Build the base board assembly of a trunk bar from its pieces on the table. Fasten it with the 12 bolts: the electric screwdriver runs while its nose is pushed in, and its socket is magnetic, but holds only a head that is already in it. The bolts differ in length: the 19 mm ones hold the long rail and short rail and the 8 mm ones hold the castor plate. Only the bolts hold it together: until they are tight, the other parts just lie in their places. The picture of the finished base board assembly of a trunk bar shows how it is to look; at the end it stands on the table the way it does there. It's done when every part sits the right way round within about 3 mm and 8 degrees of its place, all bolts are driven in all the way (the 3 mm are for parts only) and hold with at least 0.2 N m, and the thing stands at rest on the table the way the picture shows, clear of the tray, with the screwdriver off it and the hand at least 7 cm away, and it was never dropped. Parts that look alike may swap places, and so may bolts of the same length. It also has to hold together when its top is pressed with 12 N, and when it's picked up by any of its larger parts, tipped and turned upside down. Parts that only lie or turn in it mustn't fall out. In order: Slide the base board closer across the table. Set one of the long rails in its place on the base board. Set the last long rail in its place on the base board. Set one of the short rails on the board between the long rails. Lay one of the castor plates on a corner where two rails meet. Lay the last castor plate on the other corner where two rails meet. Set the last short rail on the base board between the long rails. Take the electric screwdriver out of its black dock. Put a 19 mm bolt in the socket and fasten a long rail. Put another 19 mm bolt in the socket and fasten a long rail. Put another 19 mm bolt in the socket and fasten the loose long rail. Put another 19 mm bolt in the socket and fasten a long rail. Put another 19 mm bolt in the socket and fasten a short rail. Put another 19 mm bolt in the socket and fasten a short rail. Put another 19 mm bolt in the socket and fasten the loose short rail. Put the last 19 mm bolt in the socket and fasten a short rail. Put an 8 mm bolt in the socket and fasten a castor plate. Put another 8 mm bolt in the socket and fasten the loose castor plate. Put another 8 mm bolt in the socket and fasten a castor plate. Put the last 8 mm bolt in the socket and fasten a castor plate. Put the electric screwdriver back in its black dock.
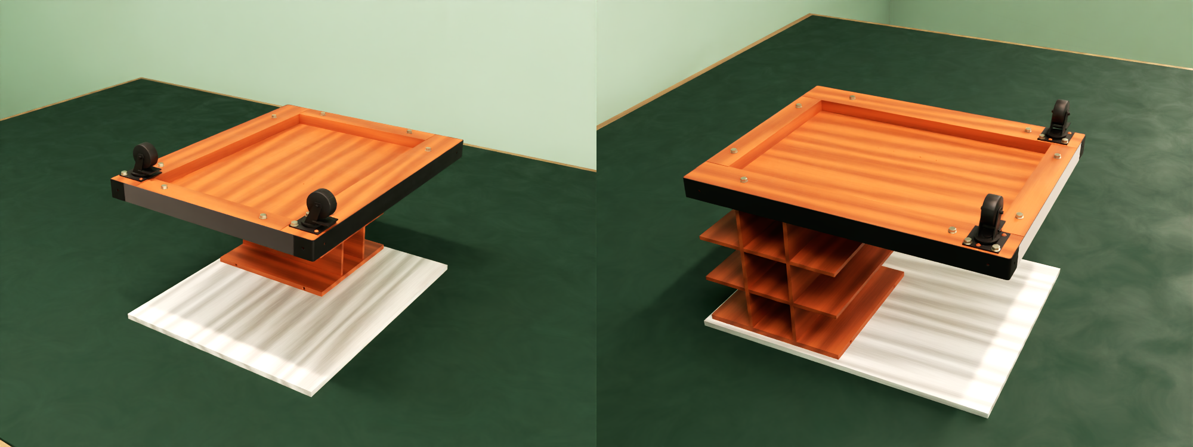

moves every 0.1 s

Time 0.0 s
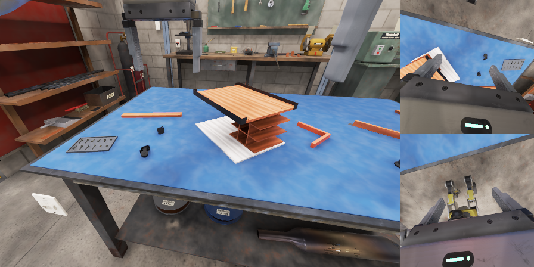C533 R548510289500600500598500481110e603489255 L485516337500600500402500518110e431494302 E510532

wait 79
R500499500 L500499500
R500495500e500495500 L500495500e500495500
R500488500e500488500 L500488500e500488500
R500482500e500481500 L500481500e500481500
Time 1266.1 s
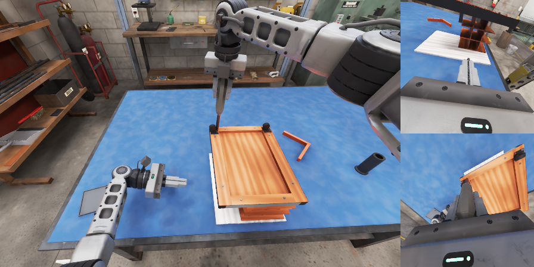C546 R519573365498600502598502478029e563525308 L489634322598520500500500400002e443604253 E500545

hold
R500505497
R499498497
R498489498496500499500
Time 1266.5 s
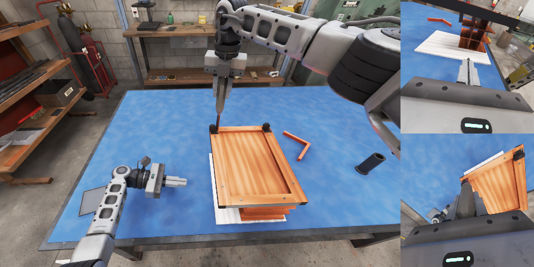C546 R519572365499600501598502478029e563524307 L489634322598520500500500400002e443604253 E500545

R498483498
R499472498
R497465499500500499500
R492469491
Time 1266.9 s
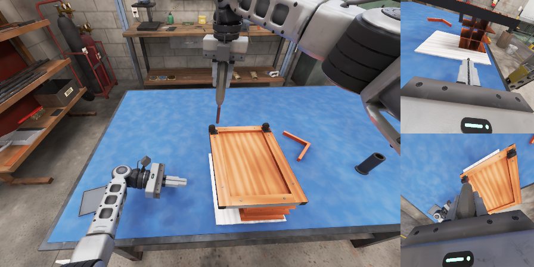C546 R517560364500600498597500478029e558519307 L489634322598520500500500400002e443604253 E500545

R484478478
R480488466
R477495460
R475499458
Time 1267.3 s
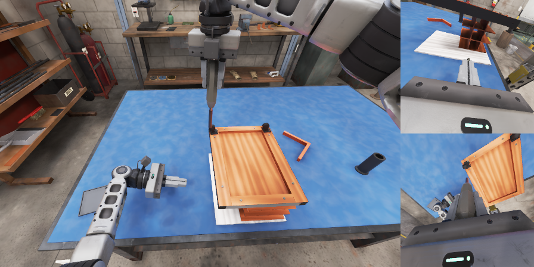C546 R508556350500600499598499478029e562516306 L489634322598520500500500400002e443604253 E500545

R474499457
R474500456e502495499
R475500457
R475504459
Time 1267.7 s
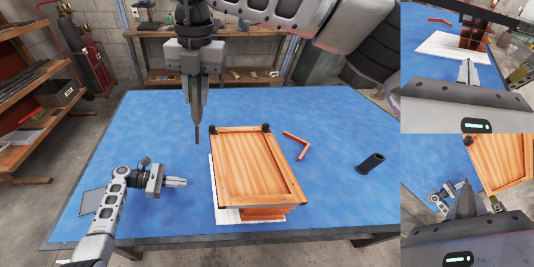C546 R497556332500600498598499478029e563515306 L489634322598520500500500400002e443604253 E500545

R474509462
R478520469
R484532478
R491541488
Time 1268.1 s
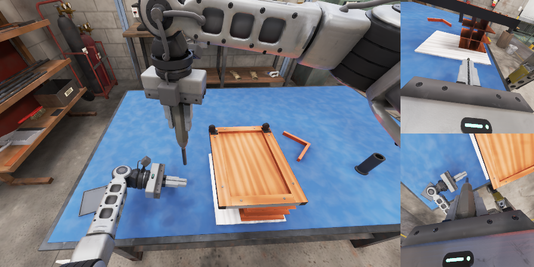C546 R489567320500600498598499478029e560518307 L489634322598520500500500400002e443604253 E500545

R497544497e501519503
R500541501
R500535501
R499527499
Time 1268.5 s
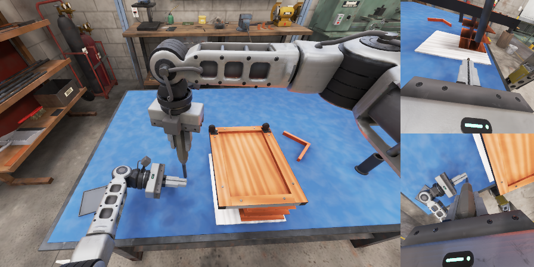C546 R489584320500600498598499478029e559526308 L489634322598520500500500400002e443604253 E500545

R499518499
R500509500
R500503500
hold
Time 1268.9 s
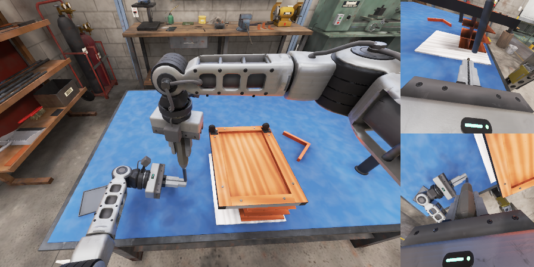C546 R488588320500600498598499478029e559529308 L489634322598520500500500400002e443604253 E500545

hold
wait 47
R500501500
R500505500
R500507501501500500500
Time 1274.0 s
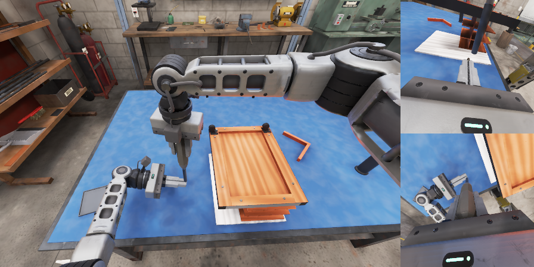C546 R488588320500600498598499478029e559530308 L489634322598520500500500400002e443604253 E500545

R500507501
R501504500
hold
hold
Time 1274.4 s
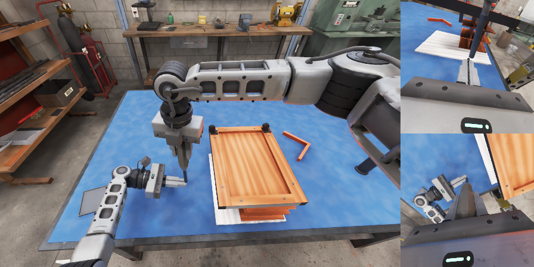C546 R489591320500600499598500478029e559531308 L489634322598520500500500400002e443604253 E500545

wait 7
R499499501
R499500502
R499502502
R500503502 L500499500
